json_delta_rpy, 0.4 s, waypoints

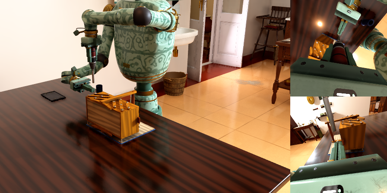R 446 52 140, -9 99 -12, 100 9 0, 2. L 443 66 314, 0 0 -100, -97 -26 0, 35. Base. Camera 1432 1478 757, -65 -67 -36, -72 70 1

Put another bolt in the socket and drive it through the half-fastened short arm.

{"right": {"position": {"x": -1.5, "y": 4.2, "z": 18.0}, "grip": 0.00}, "left": {"position": {"x": -0.9, "y": 0.1, "z": 0.5}, "rotation": {"roll": 0.3, "pitch": 0.1, "yaw": 0.0}, "grip": 0.23}, "base": {"forward": 0.0, "left": -0.6, "turn_left": 0.0}}
